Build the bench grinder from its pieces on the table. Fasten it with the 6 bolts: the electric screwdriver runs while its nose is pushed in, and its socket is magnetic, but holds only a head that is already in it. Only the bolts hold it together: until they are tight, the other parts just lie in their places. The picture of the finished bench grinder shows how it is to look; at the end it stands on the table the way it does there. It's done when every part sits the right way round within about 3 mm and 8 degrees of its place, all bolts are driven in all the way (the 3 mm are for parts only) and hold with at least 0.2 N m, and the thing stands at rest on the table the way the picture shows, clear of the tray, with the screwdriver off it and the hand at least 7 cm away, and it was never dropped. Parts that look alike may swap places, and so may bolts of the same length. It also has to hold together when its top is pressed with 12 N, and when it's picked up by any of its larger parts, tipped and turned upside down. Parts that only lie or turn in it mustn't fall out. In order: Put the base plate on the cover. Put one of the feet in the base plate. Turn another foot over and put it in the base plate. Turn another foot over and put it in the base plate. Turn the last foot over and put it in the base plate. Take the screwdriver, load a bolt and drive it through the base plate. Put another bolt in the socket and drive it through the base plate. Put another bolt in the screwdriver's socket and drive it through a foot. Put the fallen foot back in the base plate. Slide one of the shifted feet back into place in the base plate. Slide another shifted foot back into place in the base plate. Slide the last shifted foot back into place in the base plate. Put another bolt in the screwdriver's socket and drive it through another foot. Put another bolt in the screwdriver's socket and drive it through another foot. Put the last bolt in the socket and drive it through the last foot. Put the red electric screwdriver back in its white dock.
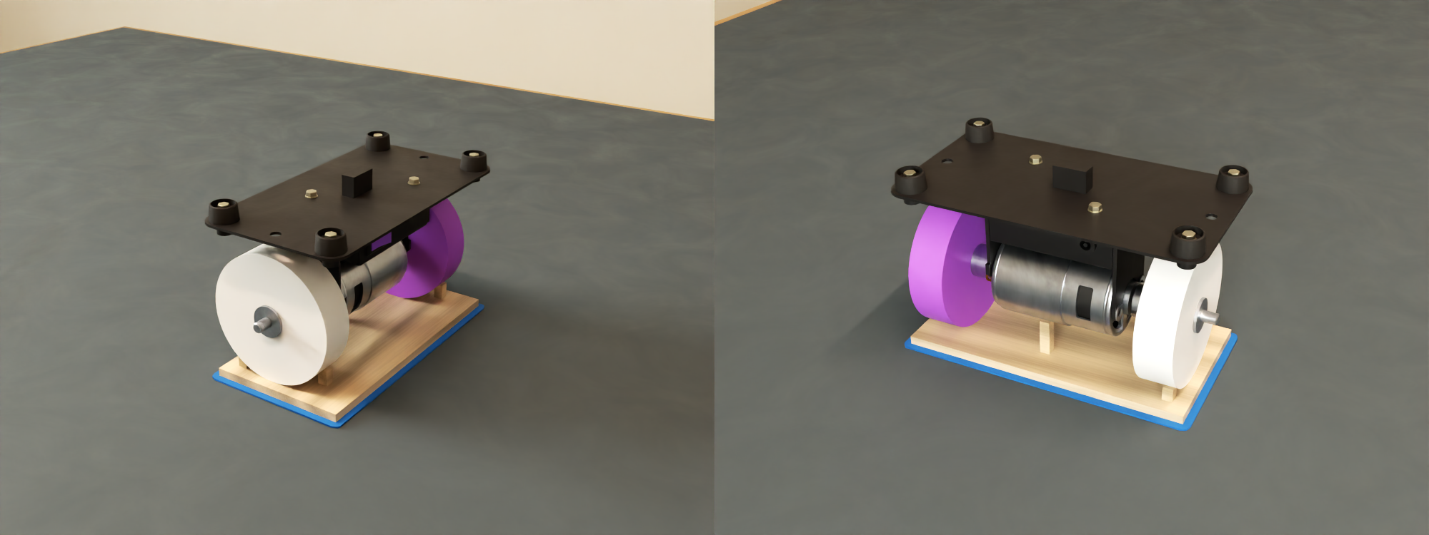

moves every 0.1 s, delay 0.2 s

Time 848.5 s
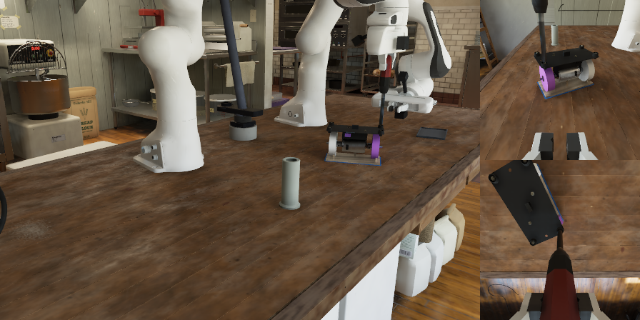C518 R603528561501600500565499576027e490440543 L626566600436517425424500565011e616447662

hold
R500500501
hold
hold
hold
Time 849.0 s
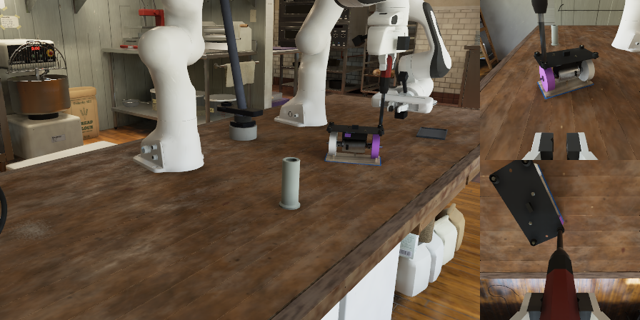C518 R603529561500600500565499576027e491440542 L626566600436517425424500565011e616447662

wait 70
R500501500
R500503500
R500504500
R500505500
R500505500
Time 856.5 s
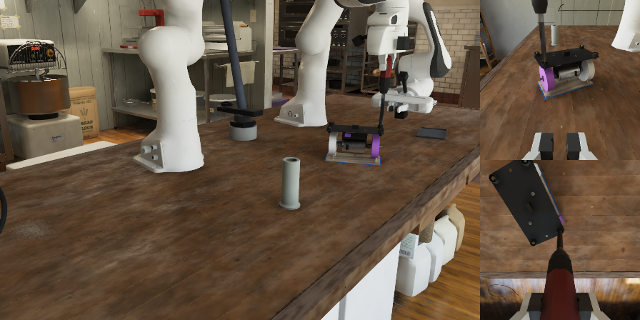C518 R604529561500600500565499576027e491440543 L626566600436517425424500565011e616447662

R500506500
hold
hold
R499506500
hold
